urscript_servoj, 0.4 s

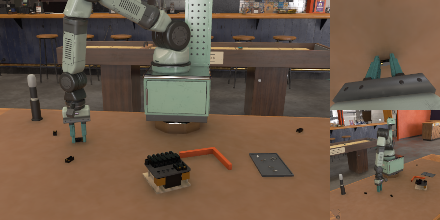R joints 49 56 -9 119 55 10 51, 210 -358 16, 0 0 -100, 34 -94 0, 28. Camera 1282 79 502, -94 -10 -32, -10 99 0
servoj([0.8585, 0.9721, -0.1650, 2.0832, 0.9631, 0.1667, 0.8843])
rq_move(178)

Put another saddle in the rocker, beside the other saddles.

servoj([1.2100, 0.9636, 0.1064, 2.1077, 1.0088, 0.1196, 0.6381])
rq_move(205)
